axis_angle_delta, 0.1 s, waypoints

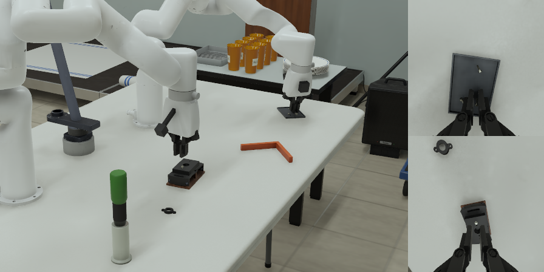R 407 -46 116, -3 1 -100, -100 9 3, 13. L 483 688 35, -10 9 -99, 68 74 0, 8. Camera 1199 -1410 786, -43 82 -37, 88 47 2

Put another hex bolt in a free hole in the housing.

right position: 0.0 0.1 0.0; rotation: -0.19 0.92 0.35 0.2
left position: 0.0 0.0 -0.1; rotation: 0.65 -0.64 -0.41 0.1; gripper: 0.9
